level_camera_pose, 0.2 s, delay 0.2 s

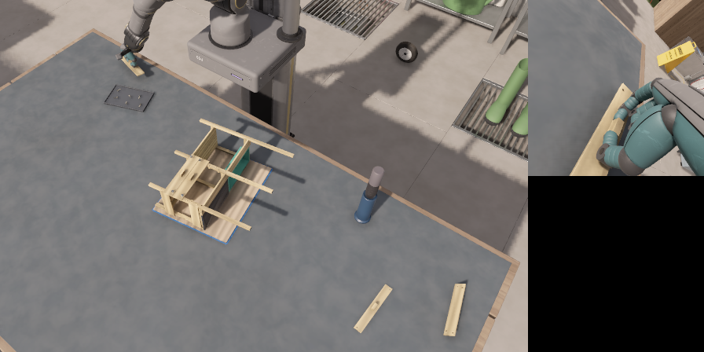R -469 1111 1314, 1 100 -2, -61 3 80, 6, tips 14 27 90, 15 53 91, 5 38 53. Base. Camera 1138, 1 81 59, 100 -1 0
R383778578501600498439503580006t500500500i500500500m500500500 B500500500

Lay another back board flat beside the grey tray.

R383779579500600499439501580000t500505498i501496498
